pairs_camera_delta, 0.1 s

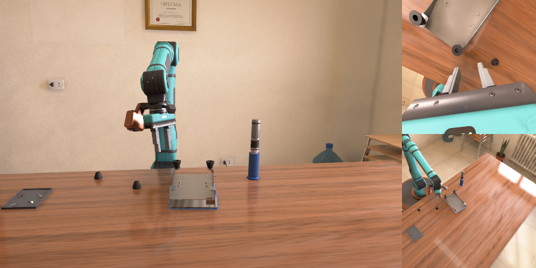R -133 47 1155, 11 99 12, -63 16 -76, 40. Base. Camera 418, 2 -98 -21

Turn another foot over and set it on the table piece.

position x=-69 y=+12 z=+18 rotation rx=+11.5 ry=+1.9 rz=+13.7 | base forward=+0 left=+0 turn_left=+0.0
